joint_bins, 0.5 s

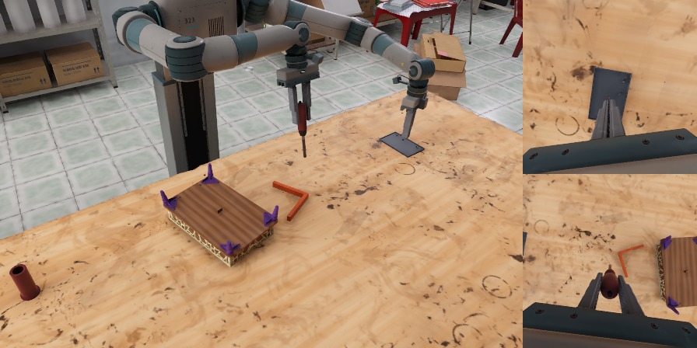R joints 96 4 -90 99 -97 90 -86, 566 101 1005, 22 -1 -98, 0 -100 1, 35. L joints 57 60 -59 72 -103 84 -154, 629 577 810, 4 -4 -100, -31 95 -5, 2. Torso joints 704. Base. Camera 1458 -644 1684, -66 44 -62, 55 83 0

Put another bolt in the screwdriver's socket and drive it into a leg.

128 127 128 127 128 128 128 0 115 124 143 134 170 125 178 1 128 128 128 128
